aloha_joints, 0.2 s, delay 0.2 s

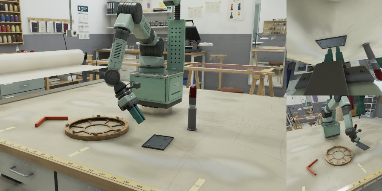R joints -12 56 -4 102 65 46 31, 446 175 91, -12 59 -80, -98 -21 0, 14. Camera 1460 827 465, -83 -52 -22, -53 85 0
[-0.209, 0.973, -0.072, 1.785, 1.126, 0.799, 0.549, 0.15]

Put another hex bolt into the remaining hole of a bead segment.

[-0.544, 0.919, -0.203, 1.808, 1.004, 0.602, 0.863, 0.18]
